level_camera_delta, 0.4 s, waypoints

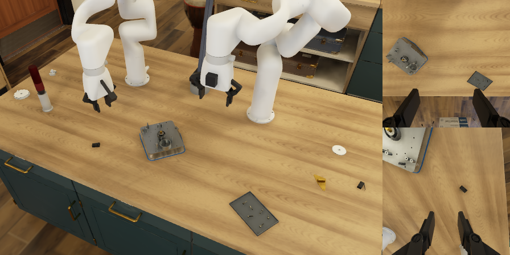R -344 796 1005, 0 100 1, -72 0 -69, 42. L 83 678 888, 0 100 0, 90 0 -43, 89. Camera 1739, 0 68 74, 100 0 0

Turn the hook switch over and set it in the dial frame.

R470560480499562500500 L500500500
